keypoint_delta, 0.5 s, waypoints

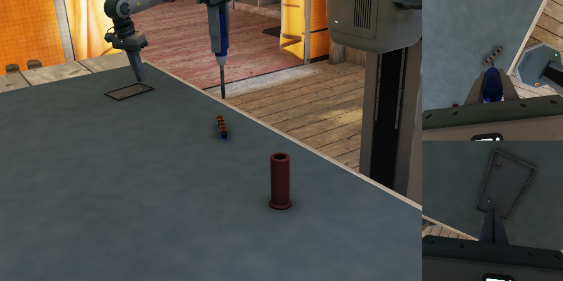R -284 531 1704, 15 98 16, -80 3 60, 2. L 3 328 1283, 0 100 0, 49 0 87, 33. Base. Camera 573, -3 42 91, 100 6 0

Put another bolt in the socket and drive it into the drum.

R624468395498483386501491369 L500499500495500492505500510 B500500500
